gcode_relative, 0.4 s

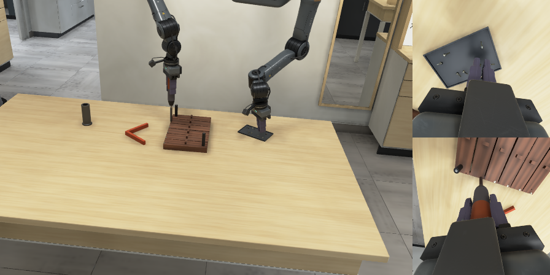R 412 -271 194, 0 1 -100, 70 72 0, 34. L 296 154 41, -15 14 -98, 69 73 0, 8. Base. Camera 1960 490 893, -82 -30 -48, -38 93 6

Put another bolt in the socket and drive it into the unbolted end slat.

T1 G91 G1 X-1.9 Y3.2 Z0.0 A0.0 B0.0 C0.0 S0.0
T2 G91 G1 X0.0 Y0.0 Z0.0 A0.0 B0.0 C0.0 S8.6
